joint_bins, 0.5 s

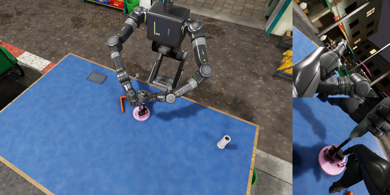R joints 79 12 -83 58 87 -46 -19, 618 43 68, 4 6 -100, 51 86 7, 69, tips 15 -10 124, 15 104 124, 6 43 74, -10 40 66, -21 39 59. L joints 64 35 -74 69 22 37 138, 614 54 242, -13 -97 22, -99 10 -14, 0, tips 68 -94 79, 21 -42 82, 6 -32 72, -11 -30 68, -28 -41 71. Torso joints 253. Base. Camera 1176 413 1065, -52 -27 -81, -45 89 -1

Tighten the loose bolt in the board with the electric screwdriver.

128 128 128 128 128 128 128 184 128 128 128 128 128 128 128 128 128 128 128 128 128 128 128 128 128 128 128 128 128 128 0 128 128 128 128 128 128 128 128 128 128 128 128 128 128 128 128 128 128 128
